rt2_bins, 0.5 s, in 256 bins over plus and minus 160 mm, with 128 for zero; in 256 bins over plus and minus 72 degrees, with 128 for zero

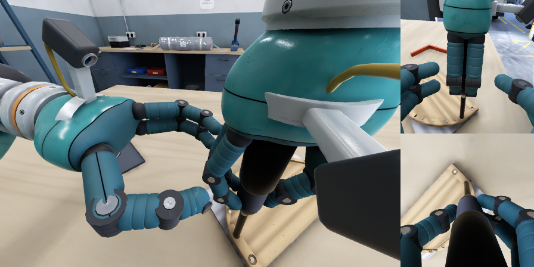R 287 -24 154, 1 0 -100, 1 100 0, 19, tips 0 -18 144, 12 19 146, -12 17 146. L 283 30 201, 0 -98 -20, -100 0 0, 62, tips 0 40 138, 12 -39 140, -12 -39 140. Base. Head 12 36. Camera 194 18 297, 79 16 -59, 20 -98 0

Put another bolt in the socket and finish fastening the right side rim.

0 128 128 128 128 128 128 247 128 125 129 128 130 129 128 131 129 127 87 123 112 128 128 157 128 122 122 128 135 121 128 133 122 128 128 128 128 128
